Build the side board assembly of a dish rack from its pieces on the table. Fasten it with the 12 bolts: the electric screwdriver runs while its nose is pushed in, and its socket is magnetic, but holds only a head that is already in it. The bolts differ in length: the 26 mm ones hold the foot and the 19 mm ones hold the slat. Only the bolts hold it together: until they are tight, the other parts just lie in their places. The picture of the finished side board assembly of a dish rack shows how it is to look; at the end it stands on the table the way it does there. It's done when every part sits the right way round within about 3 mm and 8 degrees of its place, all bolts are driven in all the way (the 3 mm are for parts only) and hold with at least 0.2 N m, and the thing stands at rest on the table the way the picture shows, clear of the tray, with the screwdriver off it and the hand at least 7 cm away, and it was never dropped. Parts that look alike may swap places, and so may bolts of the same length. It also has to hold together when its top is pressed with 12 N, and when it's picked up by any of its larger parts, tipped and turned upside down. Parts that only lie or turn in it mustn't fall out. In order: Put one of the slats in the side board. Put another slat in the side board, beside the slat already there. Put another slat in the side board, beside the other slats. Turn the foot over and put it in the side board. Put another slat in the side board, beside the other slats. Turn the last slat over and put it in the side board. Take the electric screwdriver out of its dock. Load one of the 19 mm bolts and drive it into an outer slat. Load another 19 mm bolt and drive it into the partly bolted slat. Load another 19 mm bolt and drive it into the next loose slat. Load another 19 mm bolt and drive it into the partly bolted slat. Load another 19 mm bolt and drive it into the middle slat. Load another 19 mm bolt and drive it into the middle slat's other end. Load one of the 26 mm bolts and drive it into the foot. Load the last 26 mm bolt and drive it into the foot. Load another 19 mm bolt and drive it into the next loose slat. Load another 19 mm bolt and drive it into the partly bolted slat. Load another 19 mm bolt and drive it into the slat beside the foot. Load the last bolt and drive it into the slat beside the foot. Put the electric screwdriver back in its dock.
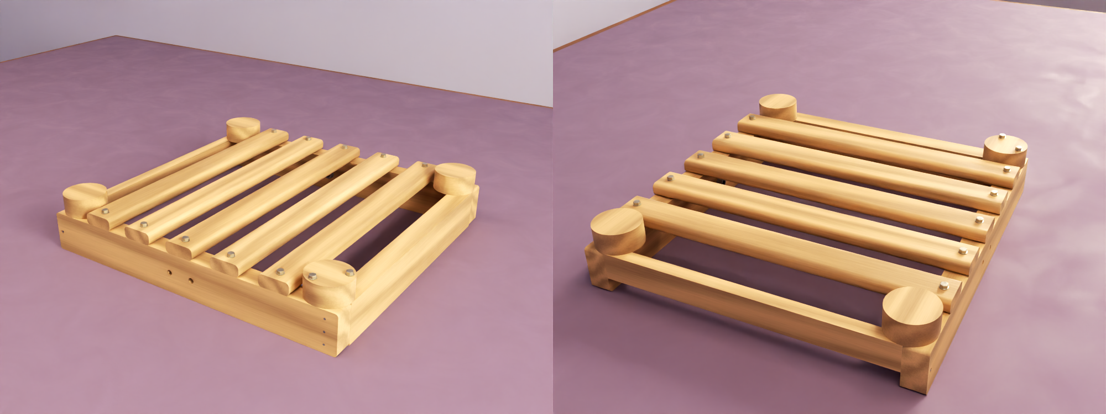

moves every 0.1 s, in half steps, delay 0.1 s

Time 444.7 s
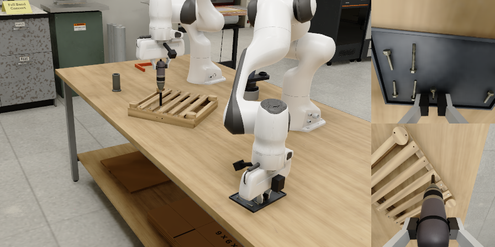C522 R476605651501600499414500449035e502513762 L558661501500600500570500571010e577538592

R500502500500496500500
R500502500500482500500 L502502501
R500500500500470500500
R500500500500464500500
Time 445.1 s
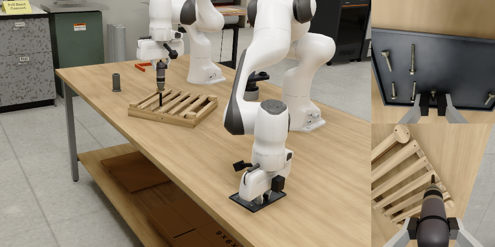C522 R476606651501600499419500441035e501513761 L558661502500600500570500571010e577538592

R500502500500464500500
R500502500500464500500
R500500500500468500500
R500498500500480500500
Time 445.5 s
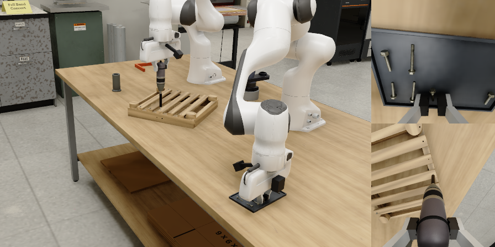C522 R476606651501600499440500420035e500514761 L558661502500600500570500571010e577538592

hold
hold
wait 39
L500502500
hold
